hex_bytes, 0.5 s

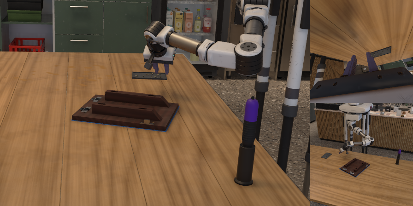R 51 506 1953, 15 77 61, -97 0 23, 30. Base. Camera 591, 1 31 95, 100 -5 0

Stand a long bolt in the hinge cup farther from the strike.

4438CAB665A75205E2BA0800800800
